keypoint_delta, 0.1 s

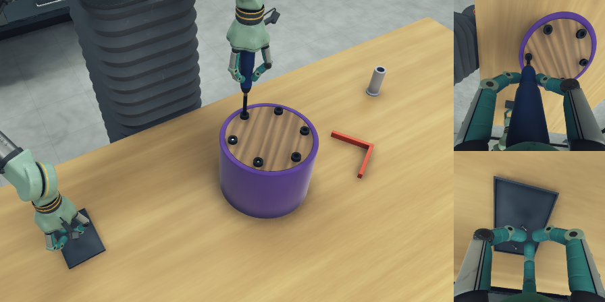R -400 946 526, 0 100 0, -96 0 -27, 11, tips 0 -14 132, 12 7 133, -12 7 132. L 48 635 787, -1 100 -1, 97 1 -24, 22, tips 0 19 147, 20 -12 147, -13 -7 146. Base. Camera 973, 0 76 65, 100 0 0

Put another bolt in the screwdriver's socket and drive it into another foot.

R500500500504500501496500499t500500500i500500500m500500500 L500502501486499502514499495t502475486i468525472m523510485 B500500500
